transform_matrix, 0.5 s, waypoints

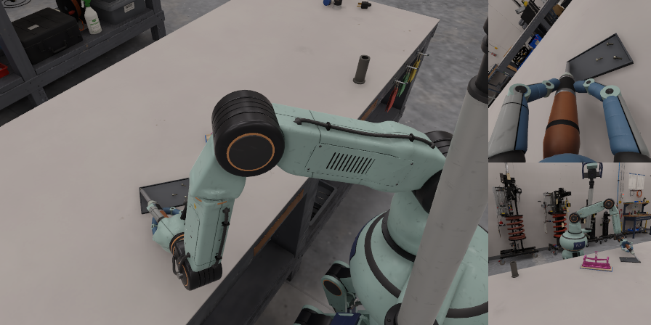R 502 259 50, 89 -31 -34, -41 -21 -89, 22, tips 0 -25 145, 14 7 144, -15 7 144. Base. Camera -19 567 836, 42 -54 -73, -79 -61 -1
matrix: -0.205 -0.408 0.890 0.502 -0.928 -0.208 -0.309 0.259 0.311 -0.889 -0.336 0.050; gripper: 0.022; thumb: 0.000 -0.025 0.145; index: 0.014 0.007 0.144; middle: -0.015 0.007 0.144
base: 0.000 0.000 0.000

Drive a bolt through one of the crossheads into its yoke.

matrix: 0.124 -0.441 0.889 0.504 -0.562 -0.769 -0.303 0.255 0.818 -0.462 -0.343 0.053; gripper: 0.007; thumb: -0.001 0.006 0.127; index: -0.005 -0.011 0.128; middle: 0.009 -0.017 0.123
